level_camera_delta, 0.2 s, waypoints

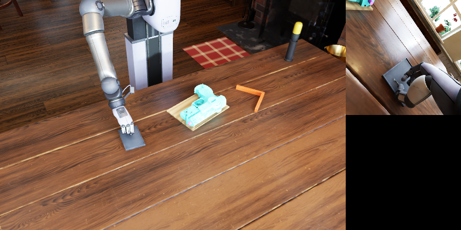R -171 878 876, 0 100 0, 51 0 -86, 3, tips 14 28 90, 15 51 92, 5 37 62, -8 34 55. Base. Camera 884, 1 67 74, 100 -1 0

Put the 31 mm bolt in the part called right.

R499503500500500500501t500500500i500500500m500500500 B500500500
